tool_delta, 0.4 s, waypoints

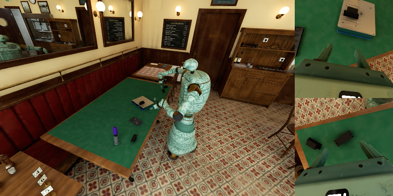R 295 887 1867, 30 95 6, -29 15 -95, 100. L 111 886 1240, -48 71 52, 74 0 67, 70. Base. Camera 996, 2 52 86, 100 -4 0

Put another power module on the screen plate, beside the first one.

R496505528502504458500 L500500500
